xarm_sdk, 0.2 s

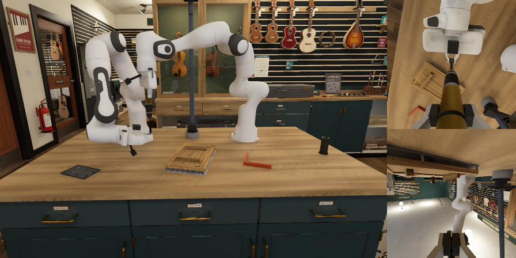R 404 -229 139, -34 93 -16, -94 -34 0, 2. L 401 -217 346, 0 -1 -100, -92 -40 0, 31. Camera 1476 -18 463, -97 2 -26, 2 100 -1
right.set_servo_cartesian([403.8, -228.6, 139.2, -179.4, 80.5, -69.5])
right.set_gripper_position(18)
left.set_servo_cartesian([400.5, -217.3, 346.5, 179.8, -0.3, -66.3])
left.set_gripper_position(329)

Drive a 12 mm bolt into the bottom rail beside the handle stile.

right.set_servo_cartesian([403.8, -228.6, 140.2, -179.4, 80.6, -69.4])
right.set_gripper_position(4)
left.set_servo_cartesian([400.5, -217.3, 339.9, 179.9, -0.4, -66.3])
left.set_gripper_position(0)
